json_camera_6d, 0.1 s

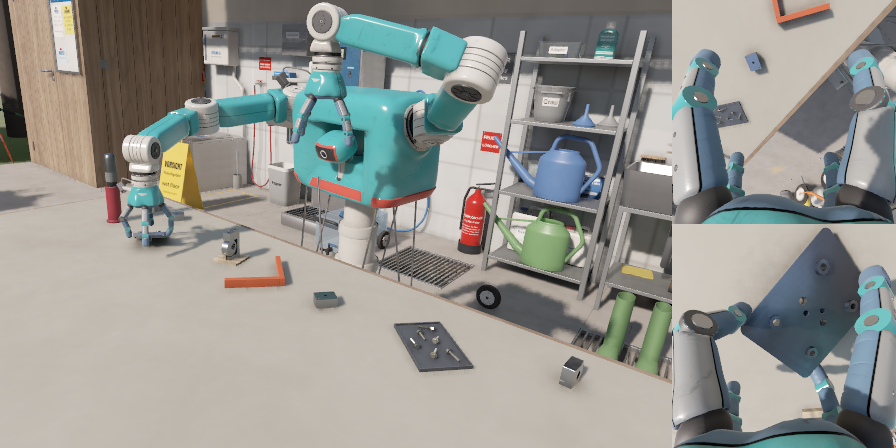R -481 22 1214, -5 95 31, 96 -4 28, 76, tips 0 -44 123, 80 0 120, 0 45 123, -79 0 120. L -25 -181 973, -6 95 31, -68 -27 69, 126, tips 0 73 123, 73 0 123, 0 -73 123, -73 0 123. Base. Camera 470, 6 -95 -31
{"right": {"position": [-0.481, 0.022, 1.214], "rotation": [-0.275, -0.309, 0.910, 0.960, -0.040, 0.277], "gripper": 0.076, "thumb": [0.000, -0.044, 0.123], "index": [0.080, 0.000, 0.120], "middle": [0.000, 0.045, 0.123], "ring": [-0.079, 0.000, 0.120]}, "left": {"position": [-0.025, -0.181, 0.973], "rotation": [-0.733, 0.175, -0.657, -0.678, -0.267, 0.685], "gripper": 0.126, "thumb": [0.000, 0.073, 0.123], "index": [0.073, 0.000, 0.123], "middle": [0.000, -0.073, 0.123], "ring": [-0.073, 0.000, 0.123]}, "base": [0.000, 0.000, 0.000]}

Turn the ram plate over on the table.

{"right": {"position": [-0.483, 0.001, 1.219], "rotation": [-0.274, -0.310, 0.910, 0.961, -0.042, 0.275], "gripper": 0.062, "thumb": [0.000, -0.029, 0.121], "index": [0.077, 0.000, 0.121], "middle": [0.000, 0.022, 0.118], "ring": [-0.076, 0.000, 0.122]}, "left": {"position": [-0.025, -0.181, 0.973], "rotation": [-0.733, 0.175, -0.657, -0.678, -0.267, 0.685], "gripper": 0.126, "thumb": [0.000, 0.073, 0.123], "index": [0.073, 0.000, 0.123], "middle": [0.000, -0.073, 0.123], "ring": [-0.073, 0.000, 0.123]}, "base": [0.000, 0.000, 0.000]}
